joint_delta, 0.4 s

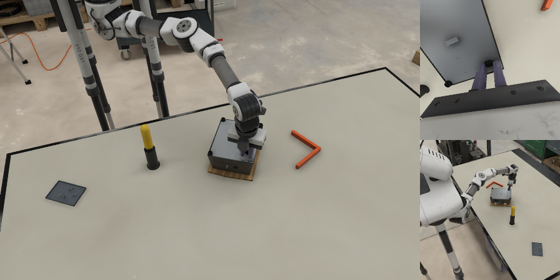R joints -48 97 113 45 73 85 45, 833 332 113, -10 8 -99, 65 76 0, 16. Torso joints 635. Base. Camera 1526 21 954, -67 18 -72, 30 95 -4

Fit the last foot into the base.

R353460383610424352554498 B500500500
